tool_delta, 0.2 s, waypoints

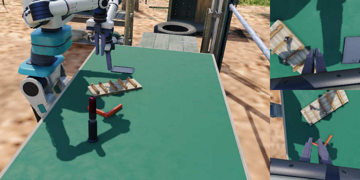R -149 552 1425, 0 100 1, 97 0 -24, 18. L -115 746 1674, 12 99 0, 5 0 100, 6. Base. Camera 1598, 3 47 88, 100 -6 0

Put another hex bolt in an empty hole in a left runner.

R500501499500500500500 L501478496503489514494 B500500500
